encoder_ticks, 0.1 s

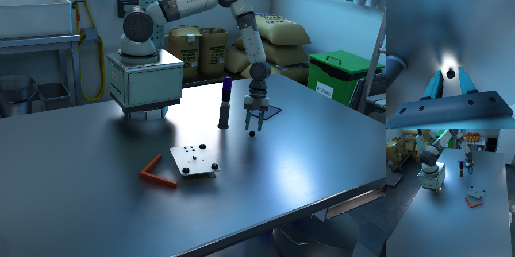R joints -68 63 -26 98 21 23 75, 369 304 32, 20 -16 -97, 63 78 0, 38. Camera 1450 -645 749, -75 47 -46, 50 86 6
1279,2769,1753,3165,2285,2315,2900,38

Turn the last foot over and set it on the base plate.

1284,2775,1758,3164,2284,2306,2895,34
